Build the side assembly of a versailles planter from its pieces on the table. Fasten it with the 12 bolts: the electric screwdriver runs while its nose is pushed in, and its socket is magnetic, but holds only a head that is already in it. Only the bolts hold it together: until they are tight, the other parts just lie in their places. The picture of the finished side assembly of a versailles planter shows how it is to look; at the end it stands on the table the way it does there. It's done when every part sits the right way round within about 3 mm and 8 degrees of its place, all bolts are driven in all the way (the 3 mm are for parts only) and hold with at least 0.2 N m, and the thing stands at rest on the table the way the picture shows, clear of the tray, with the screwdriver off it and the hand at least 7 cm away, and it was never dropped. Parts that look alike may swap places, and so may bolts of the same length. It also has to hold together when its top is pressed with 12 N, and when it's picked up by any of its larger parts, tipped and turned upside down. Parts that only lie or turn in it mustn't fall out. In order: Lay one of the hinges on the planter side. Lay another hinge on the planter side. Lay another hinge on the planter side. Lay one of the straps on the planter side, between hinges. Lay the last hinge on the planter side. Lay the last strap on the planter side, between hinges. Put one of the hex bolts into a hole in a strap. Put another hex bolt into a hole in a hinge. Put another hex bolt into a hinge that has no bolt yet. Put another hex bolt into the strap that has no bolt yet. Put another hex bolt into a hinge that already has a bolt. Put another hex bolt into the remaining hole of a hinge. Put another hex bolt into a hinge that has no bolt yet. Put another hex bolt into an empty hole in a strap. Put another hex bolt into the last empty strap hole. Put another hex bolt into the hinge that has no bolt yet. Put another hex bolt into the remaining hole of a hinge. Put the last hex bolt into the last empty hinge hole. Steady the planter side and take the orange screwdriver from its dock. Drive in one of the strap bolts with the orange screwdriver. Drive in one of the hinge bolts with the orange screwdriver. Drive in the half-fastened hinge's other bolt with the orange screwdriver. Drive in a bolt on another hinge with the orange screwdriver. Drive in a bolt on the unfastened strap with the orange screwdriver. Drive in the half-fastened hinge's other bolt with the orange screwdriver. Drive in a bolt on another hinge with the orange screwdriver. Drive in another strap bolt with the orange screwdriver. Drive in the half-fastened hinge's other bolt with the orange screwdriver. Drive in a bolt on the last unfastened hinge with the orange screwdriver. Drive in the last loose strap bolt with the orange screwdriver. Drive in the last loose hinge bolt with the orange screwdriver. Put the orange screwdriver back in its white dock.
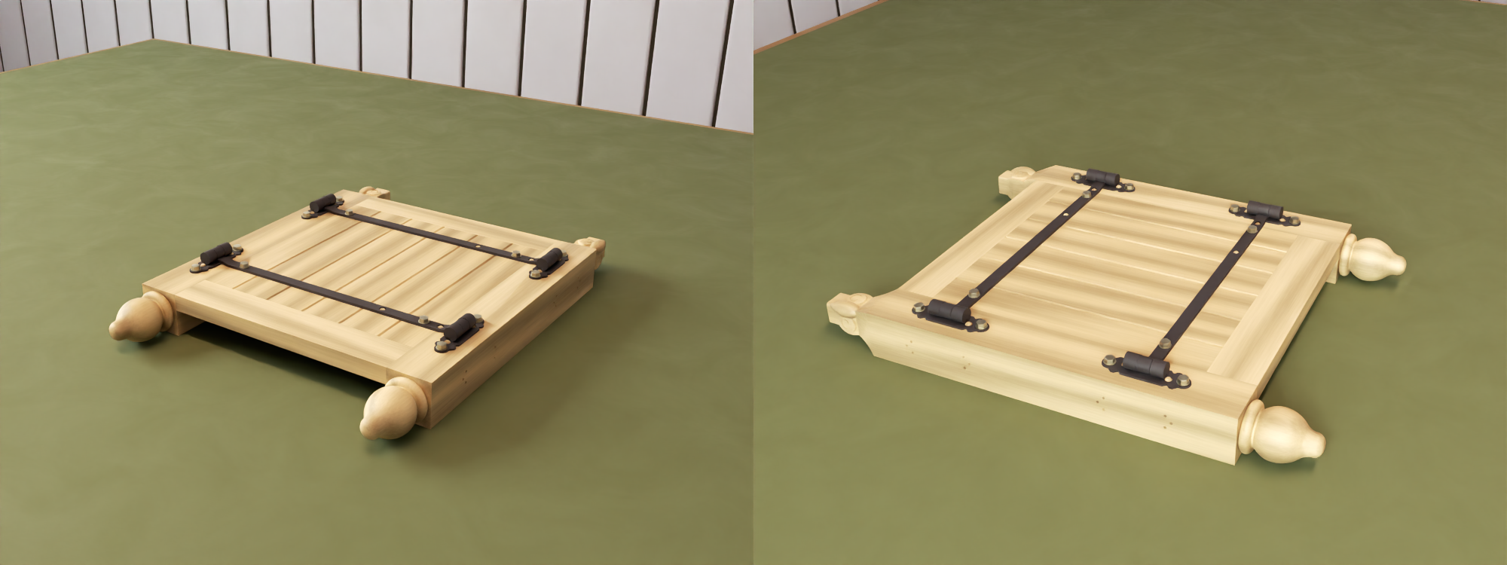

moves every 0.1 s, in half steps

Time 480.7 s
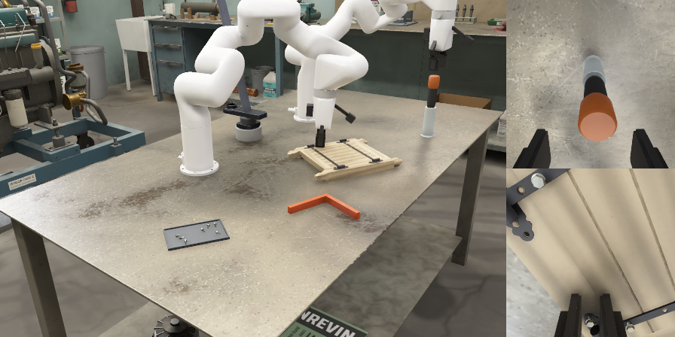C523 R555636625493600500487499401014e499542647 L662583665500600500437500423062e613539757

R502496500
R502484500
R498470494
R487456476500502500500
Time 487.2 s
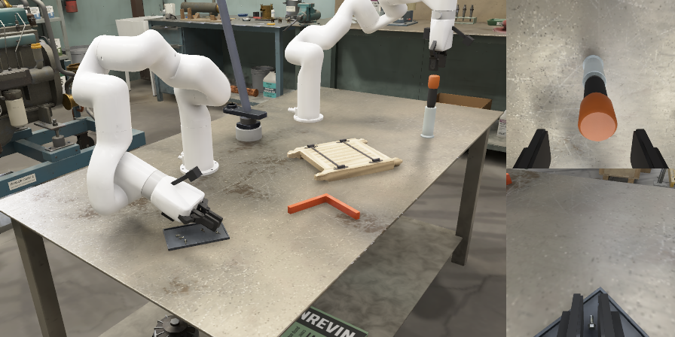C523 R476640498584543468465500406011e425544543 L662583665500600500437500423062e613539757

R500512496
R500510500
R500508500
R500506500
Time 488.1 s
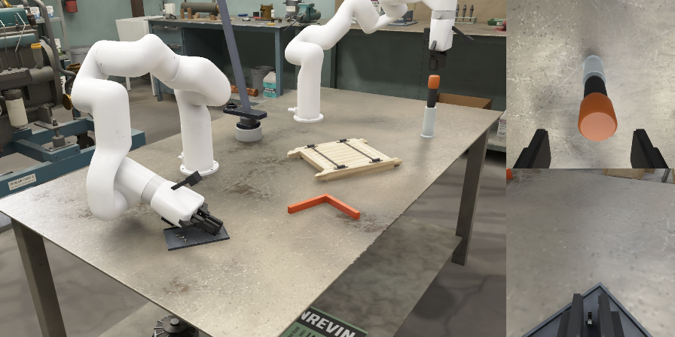C523 R476642497585543469466500406011e425547541 L662583665500600500437500423062e613539757

hold
R500500500
hold
hold
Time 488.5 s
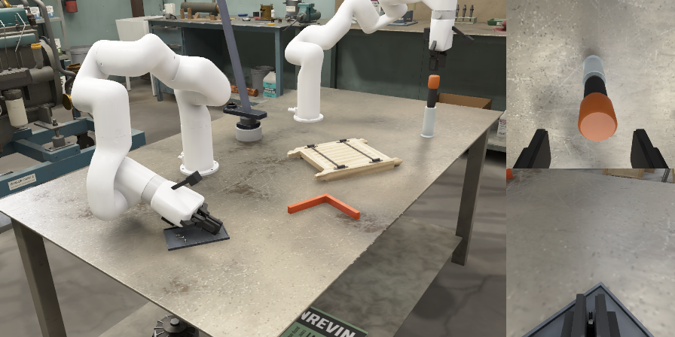C523 R476642498585543469466500406006e425547541 L662583665500600500437500423062e613539757

hold
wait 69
R500498500
R502486498
R510474498500496502500
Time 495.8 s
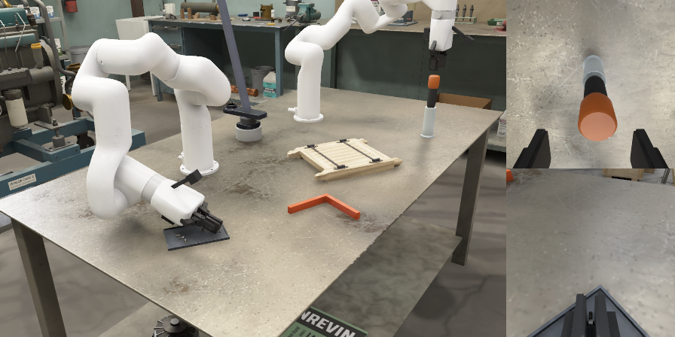C523 R476641497585543469466500406006e425546542 L662583665500600500437500423062e613539757

R530462495502488506500
R554460493504478512500
R578462488504468520500
R592468490505460526500
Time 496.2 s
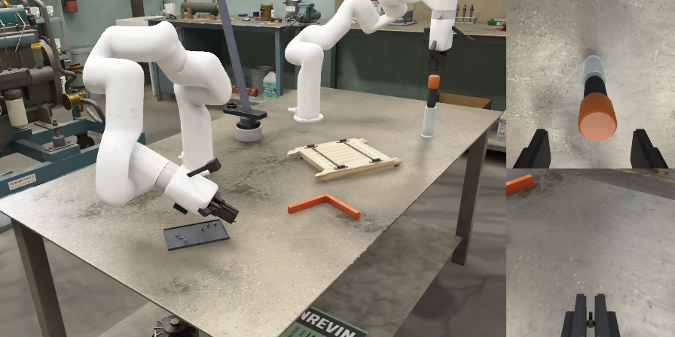C523 R489633496584553486484500401006e435539543 L662583665500600500437500423062e613539757

R602470493503458528500
R604472495503458530500
R604476497501458530500
R604478501497456530500
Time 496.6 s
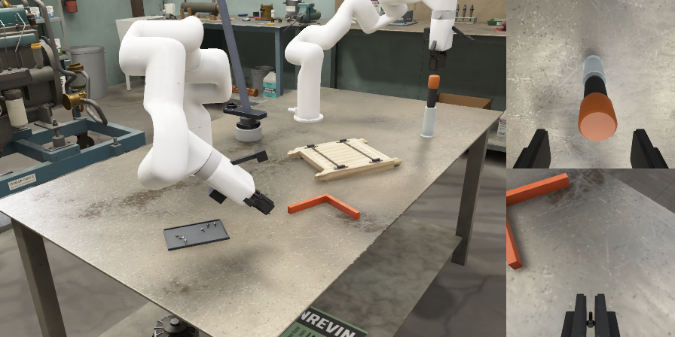C523 R510627495572569510514500401006e454536542 L662583665500600500437500423062e613539757

R604484509493456532500
R606486517491456532500
R609486525489458532500
R601490532487460532500
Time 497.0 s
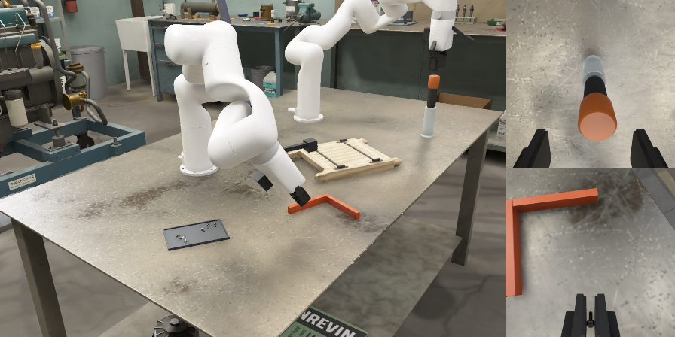C523 R531624499550584524543500410006e475539543 L662583665500600500437500423062e613539756

R601490536483460532500
R599492542479460533500
R589492550477464531500
R590492562477468529500
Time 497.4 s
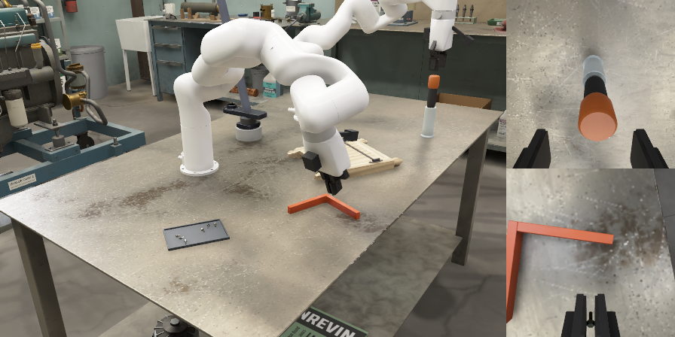C523 R551622509524595521566500425006e495546550 L662583665500600500437500423062e613539757

R578494570477474527500
R570498580477480525500
R562502588477486523500
R550502589476492521500
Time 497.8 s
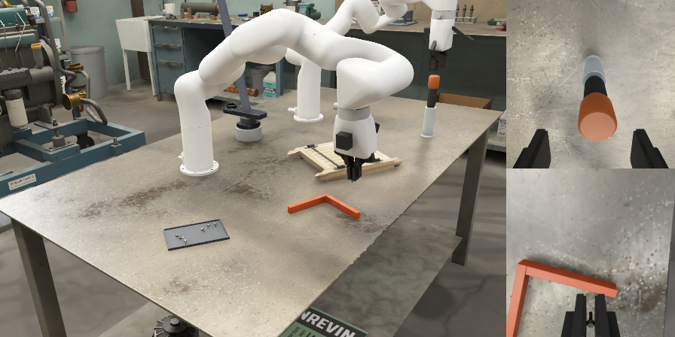C523 R564621523507599508575500434006e509546564 L662583665500600500437500423062e613539756

R540504595478498519500e546492595
R536502601480500516500
R527502603484500514500e532498597
R519504606488500512500
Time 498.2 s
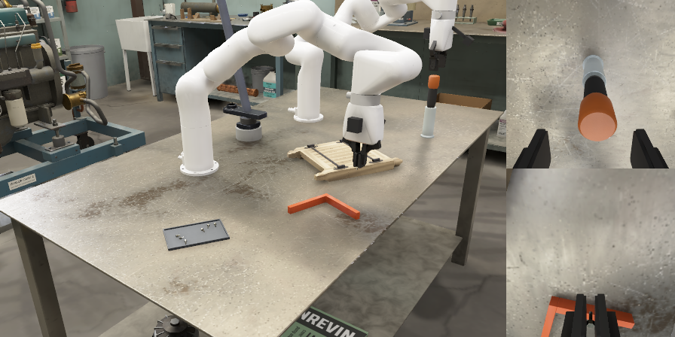C523 R572621547494600493575500434006e517544585 L662583665500600500437500423062e613539756

R511510608492500508500
R501514606494500506500
R495514602
R494514594
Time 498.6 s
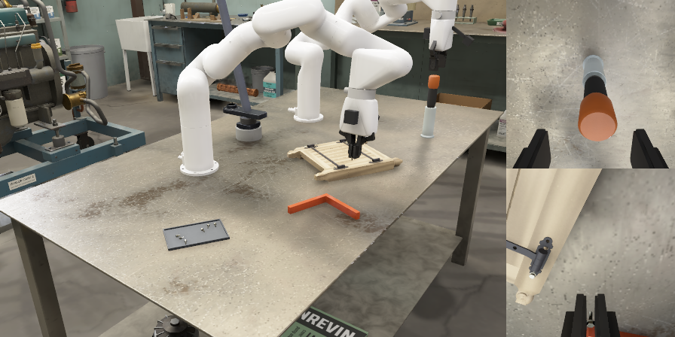C523 R572624568491599489575500434006e517541601 L662583665500600500437500423062e613539757

R494514572
R495516552
R495516536
R497512524
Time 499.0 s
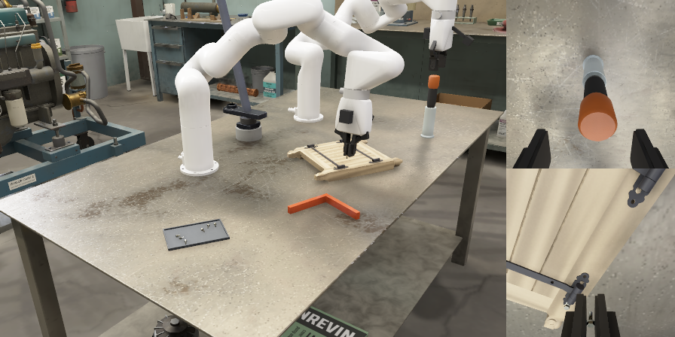C523 R571627579491599489575500434006e516539608 L662583665500600500437500423062e613539757

R498510514
R498510506
R498508504
hold
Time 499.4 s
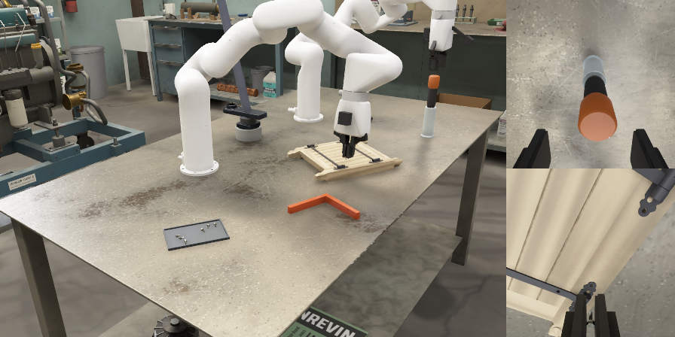C523 R571629580491599490575500434006e516539610 L662583665500600500437500423062e613539757

hold
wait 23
R502504502
R504508504
R506510504498500500500
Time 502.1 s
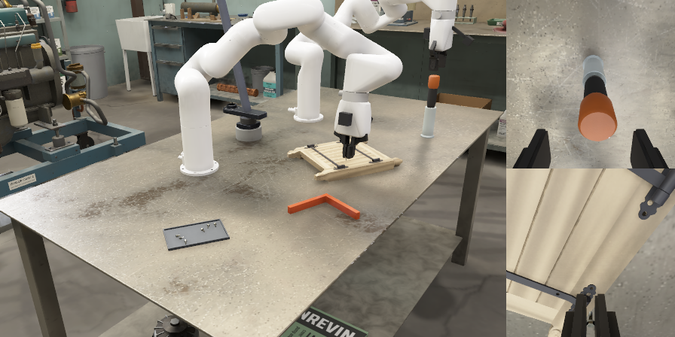C523 R571630580491599490575500434006e516540610 L662583665500600500437500423062e613539757

R506508504
R504508504
R502512500
R502512500
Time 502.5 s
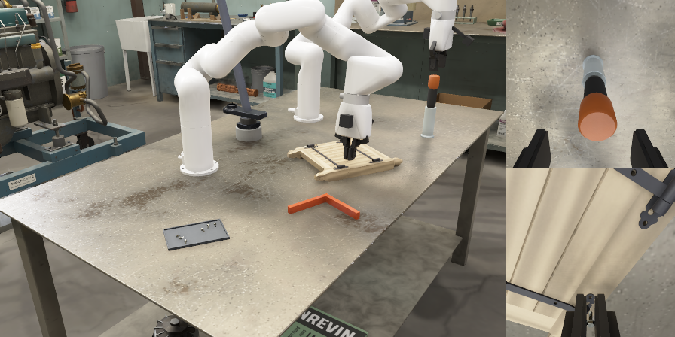C523 R572632581491599489576499434006e517541610 L662583665500600500437500423062e613539757

R502512502
R502510504
R500508502
R498506500
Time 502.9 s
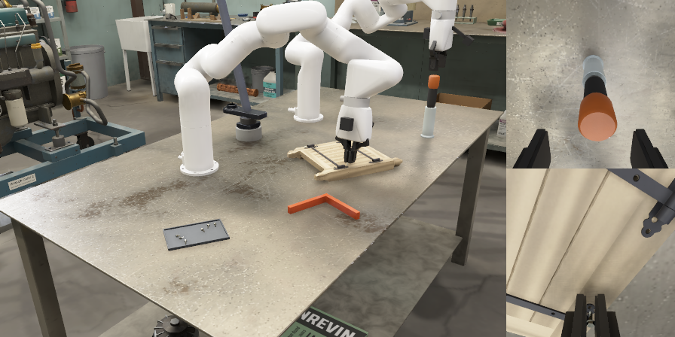C523 R573634581491599489575499434006e518542611 L662583665500600500437500423062e613539757

R498504500
hold
R500502500
hold
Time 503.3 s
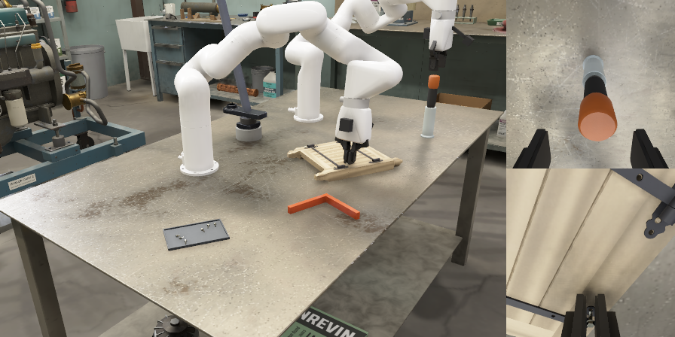C523 R572635581491599489575499434006e517542611 L662583665500600500437500423062e613539757

R500504500500500502500
hold
R500502500
hold
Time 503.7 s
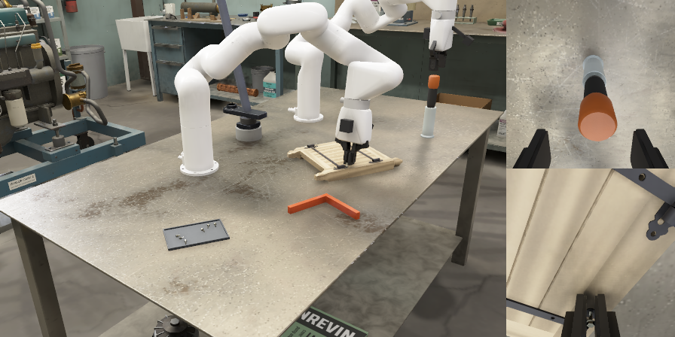C523 R572635581490599489575500434006e518543610 L662583665500600500437500423062e613539757

R500500500
R500502500
R500504500
R500506500
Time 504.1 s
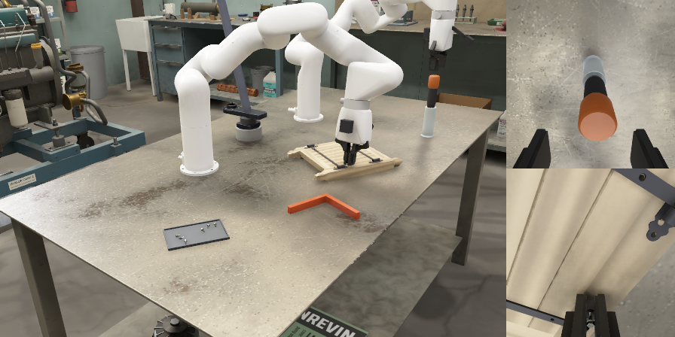C523 R572636581490599489575500434006e518543610 L662583665500600500437500423062e613539757

hold
R502504500
R502504500
R500504500
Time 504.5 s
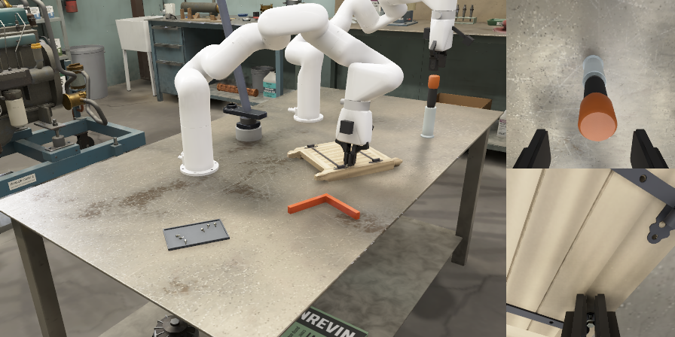C523 R572636581490599489575500434006e518544610 L662583665500600500437500423062e613539757

R500500500
hold
hold
hold
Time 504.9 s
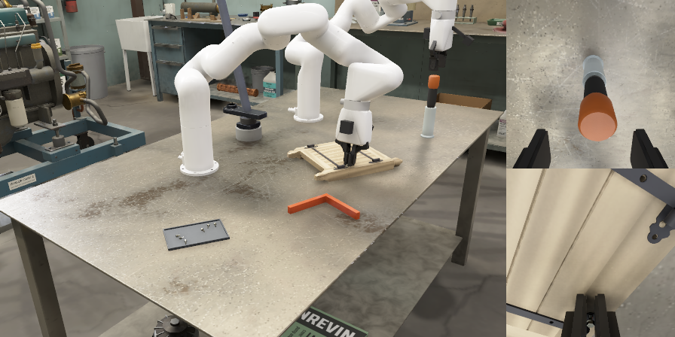C523 R572636581490599489575500434006e518544610 L662583665500600500437500423062e613539757

hold
hold
hold
hold
